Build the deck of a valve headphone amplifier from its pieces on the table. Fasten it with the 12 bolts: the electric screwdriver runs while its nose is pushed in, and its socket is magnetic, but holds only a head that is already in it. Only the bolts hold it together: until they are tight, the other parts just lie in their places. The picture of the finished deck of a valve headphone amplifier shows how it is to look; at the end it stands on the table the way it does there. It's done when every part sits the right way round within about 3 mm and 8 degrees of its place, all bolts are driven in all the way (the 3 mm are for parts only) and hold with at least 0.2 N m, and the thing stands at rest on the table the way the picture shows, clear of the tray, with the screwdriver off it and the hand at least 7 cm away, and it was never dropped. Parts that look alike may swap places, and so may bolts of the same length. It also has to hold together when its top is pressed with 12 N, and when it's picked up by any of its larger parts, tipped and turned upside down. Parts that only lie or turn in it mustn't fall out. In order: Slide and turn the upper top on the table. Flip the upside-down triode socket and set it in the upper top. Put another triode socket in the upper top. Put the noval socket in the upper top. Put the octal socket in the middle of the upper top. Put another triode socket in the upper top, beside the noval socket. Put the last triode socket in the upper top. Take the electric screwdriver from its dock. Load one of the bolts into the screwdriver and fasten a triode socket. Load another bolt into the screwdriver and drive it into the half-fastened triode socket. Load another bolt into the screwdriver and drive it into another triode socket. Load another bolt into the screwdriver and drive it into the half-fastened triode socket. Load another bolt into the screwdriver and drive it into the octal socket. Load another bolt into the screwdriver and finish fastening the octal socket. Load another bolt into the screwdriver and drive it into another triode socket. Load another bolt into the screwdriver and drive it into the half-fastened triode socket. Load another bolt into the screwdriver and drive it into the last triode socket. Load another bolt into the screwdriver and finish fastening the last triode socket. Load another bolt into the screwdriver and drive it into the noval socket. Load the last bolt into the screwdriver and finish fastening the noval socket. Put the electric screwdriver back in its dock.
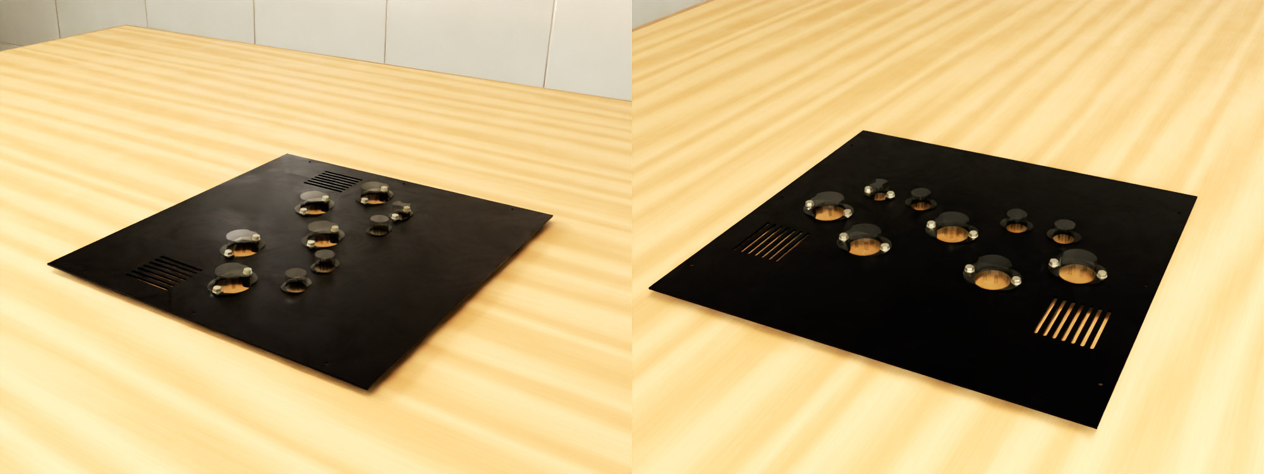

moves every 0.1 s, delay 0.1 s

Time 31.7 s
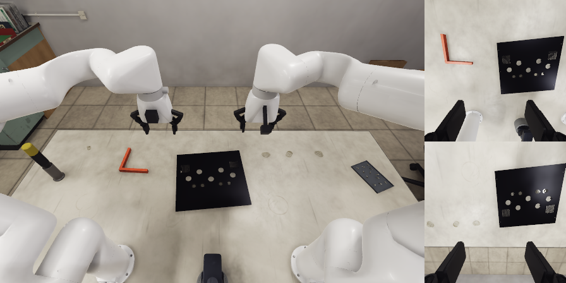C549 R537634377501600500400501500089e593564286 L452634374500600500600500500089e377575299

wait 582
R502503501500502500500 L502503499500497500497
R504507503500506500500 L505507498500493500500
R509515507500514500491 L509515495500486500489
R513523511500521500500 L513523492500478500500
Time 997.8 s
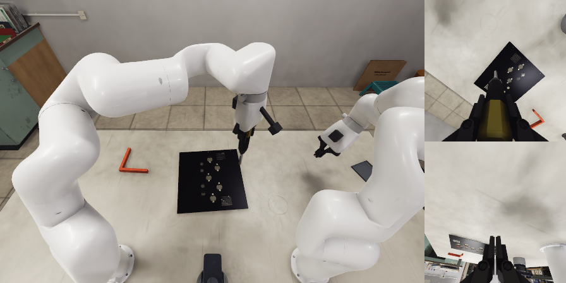C549 R607674380452586485545510411002e590568309 L526628365501600500429501429033e437570305

R442500498492502514500
R441501499493502514500
R442503498492503514500
R442503497492503514500
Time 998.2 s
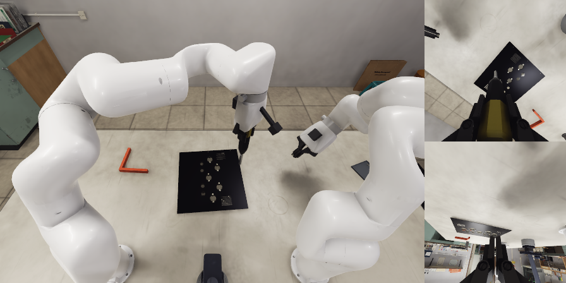C549 R583674379436574478541509409002e588569311 L526628365501600500429501429033e437570305

R442504497492502513500
R441504498492502513500
R439505498492502514500
R441504498492502514500
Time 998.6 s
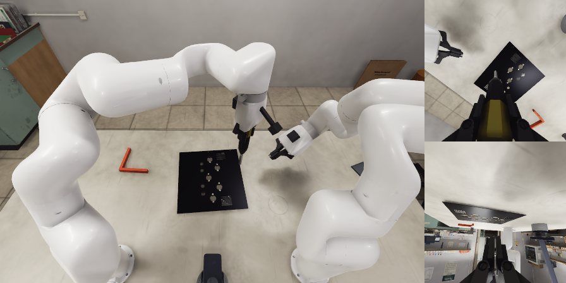C549 R559675378423558472537504407002e585571316 L526628365501600500429501429033e437570305

R445504497492502513500
R449503496493502512500
R455502495494501510500
R466500494
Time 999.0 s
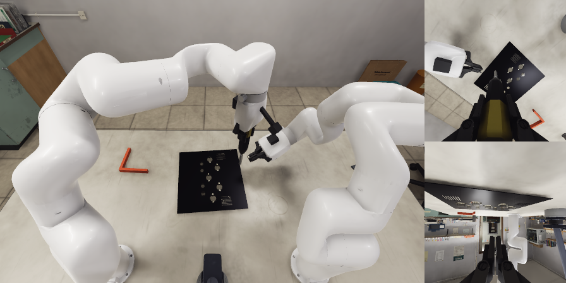C549 R536676376414540468535501406002e583574322 L526628365501600500429501429033e437570305

R478500495499501502500
R490499497
hold
hold
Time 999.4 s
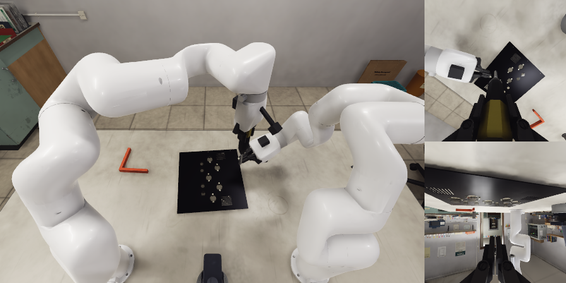C549 R529676375412537468534500406002e581575323 L526628365501600500429501429033e437570305

R500500500
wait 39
R500500495 L500498500500496500500
R501500488 L500498500500490500500
R501500483 L500498500500486500500
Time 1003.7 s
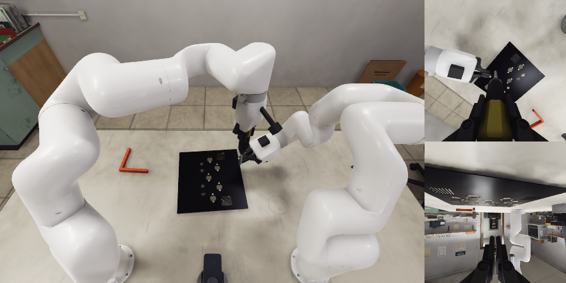C549 R529676374413537468534500406002e581574323 L526628365501600500431501428033e437570305

R501501482 L500499500500484500500
R501500486 L500499500500484499500
R500500491 L500498499500486500500
R500498497 L499498499500491500500
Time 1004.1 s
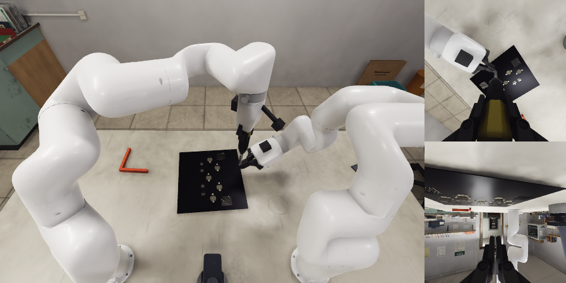C549 R529677367412537469534500406002e581572319 L526628365501600500447501415033e437569305

L500498500500496500500
R500499500
L500499501
hold
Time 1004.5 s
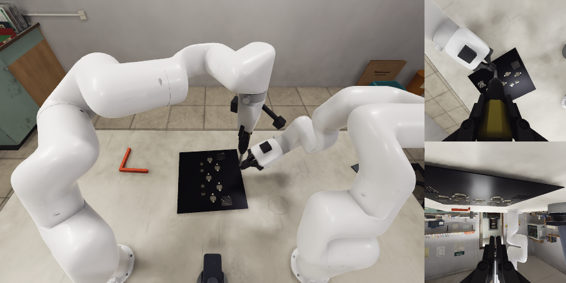C549 R529676367413537468534500406002e581572318 L526628365501600500455501411033e437569305

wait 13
R500499500
R500498500
R500497499
hold
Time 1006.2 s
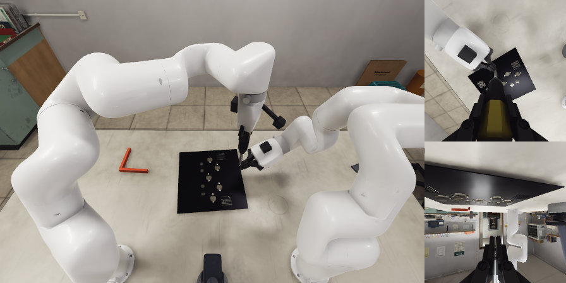C549 R529676367412537468534500406002e581572318 L526628365501600500455501411033e437569305

R500500500
hold
hold
hold
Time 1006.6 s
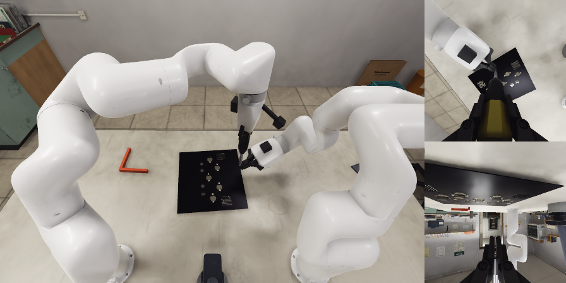C549 R529676366413537468534500406002e581571317 L526628365501600500455501411033e437569305

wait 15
R500499500
R500497500
R500496500
R500497500
hold
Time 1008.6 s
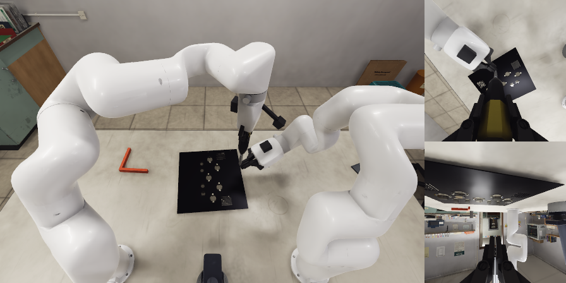C549 R529675367413537468534500406002e581571317 L526628365501600501455501411033e437569305

hold
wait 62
R500500500500500500514
hold
R501501501
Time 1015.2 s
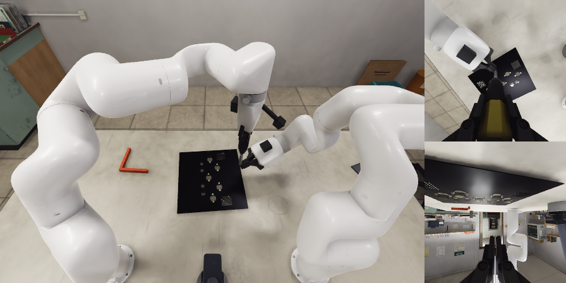C549 R529674366413537468534500406002e581571317 L526628365501600501455501411033e437569305

R505502502500500500497
R509503504501500500500 L499499501
R508503504504498500500 L495501505
R503503502509495500500 L489504511
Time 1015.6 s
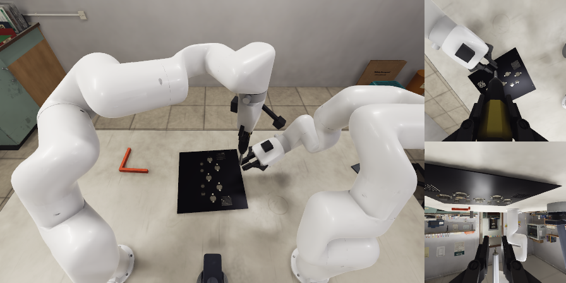C549 R531675367413537469534500406018e581571317 L526628365501600500455501411033e437569305

R492504499516492500500 L480509520
R481506497523489501500 L473513526
R472510496527486501500 L467517530
R470513495528485501500 L467517532
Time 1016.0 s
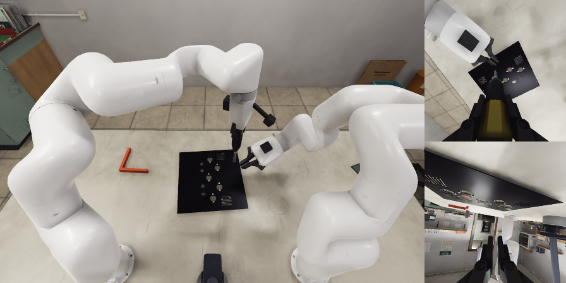C549 R528677368415543468543520412007e580571316 L519632372501600501455501411033e435569305

R468514496529485501500 L469518531
R465515496529484501500 L469519531
R463515498527484500500 L472520529
R460514500526484500500 L476516528
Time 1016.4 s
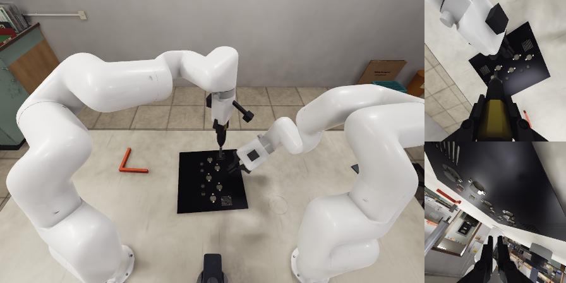C549 R515683366421554469559552438007e576570315 L505640385501600500455501411033e432569307

R458513499525484499500 L479515526
R463513498522486499500 L483514523
R470514499517489499500 L489514516
R484515501510494499500 L494513509
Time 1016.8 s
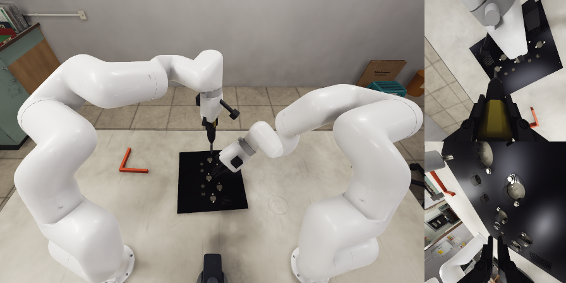C549 R499688365428564472570567475007e570572316 L496647396501600500455501411033e432570312

R494512500 L496511503
R498508500502500500500 L498509501
R501507500 L500508499
R501506500 L500506499
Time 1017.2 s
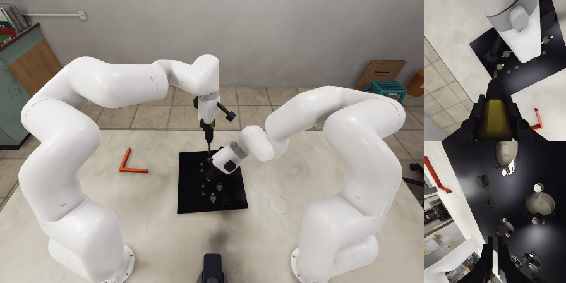C549 R495693366430567474571569485007e567573319 L494652398501600500455501411033e432571313

R501505500 L500504499
R501506500 L499503499
R500506501
R499506501 L500500500
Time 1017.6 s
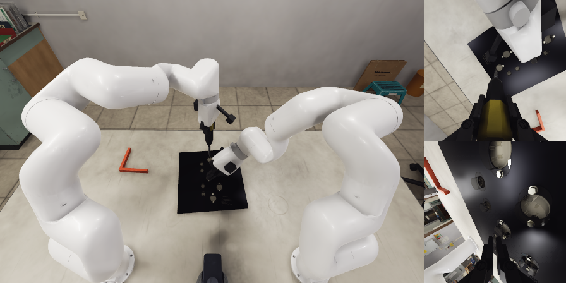C549 R496695366430567475571569485006e567574320 L494655398501600501455501411033e432571313

R499506501
R499506500
hold
hold
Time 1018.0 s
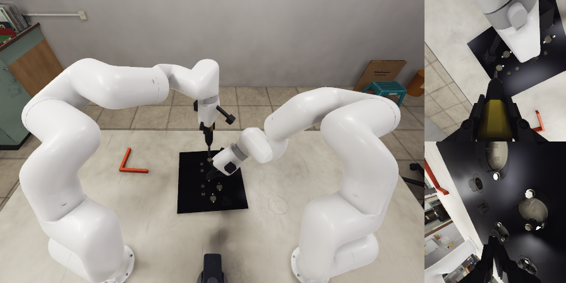C549 R496696366430567475571569485005e567574320 L494655398501600500455501411033e432571313

hold
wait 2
R500505499
hold
hold
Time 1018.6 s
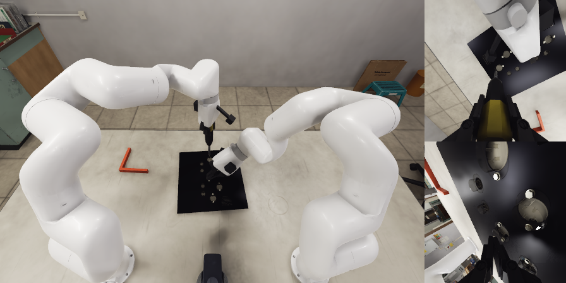C549 R496696366430567475571569485006e567575320 L494655398501600501455501411033e432571313

hold
hold
hold
hold
hold
